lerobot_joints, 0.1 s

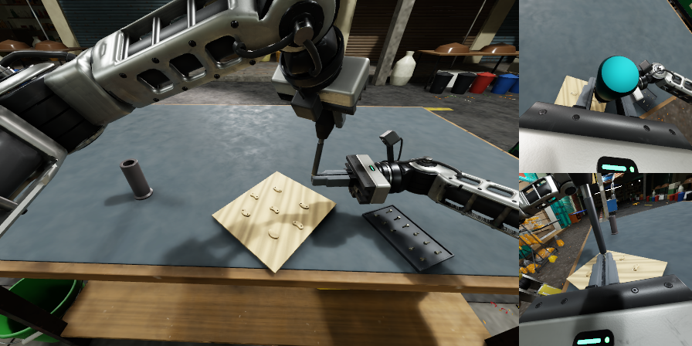R joints 62 56 -73 91 -16 55 -94, 461 -104 107, 0 100 -7, 100 0 -1, 3. L joints 99 10 -70 100 -114 83 -126, 466 -99 243, 58 -41 -71, -57 -82 0, 35. Torso joints 246. Base. Camera 127 4 373, 79 4 -61, 5 -100 0
{"right_j1.pos": 62.1, "right_j2.pos": 55.6, "right_j3.pos": -73.1, "right_j4.pos": 91.5, "right_j5.pos": -16.3, "right_j6.pos": 55.4, "right_j7.pos": -94.4, "right_grip.pos": 2, "left_j1.pos": 98.8, "left_j2.pos": 10.4, "left_j3.pos": -70.2, "left_j4.pos": 100.0, "left_j5.pos": -114.4, "left_j6.pos": 83.1, "left_j7.pos": -126.0, "left_grip.pos": 32, "t1.pos": 246.3, "forward.pos": 0.0, "left.pos": 0.0, "turn_left.pos": 0.0}

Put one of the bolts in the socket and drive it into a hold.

{"right_j1.pos": 62.1, "right_j2.pos": 55.6, "right_j3.pos": -72.9, "right_j4.pos": 91.6, "right_j5.pos": -15.9, "right_j6.pos": 55.4, "right_j7.pos": -94.5, "right_grip.pos": 4, "left_j1.pos": 98.3, "left_j2.pos": 10.5, "left_j3.pos": -70.7, "left_j4.pos": 100.3, "left_j5.pos": -114.8, "left_j6.pos": 82.8, "left_j7.pos": -125.7, "left_grip.pos": 0, "t1.pos": 246.4, "forward.pos": -0.1, "left.pos": 0.0, "turn_left.pos": 0.0}
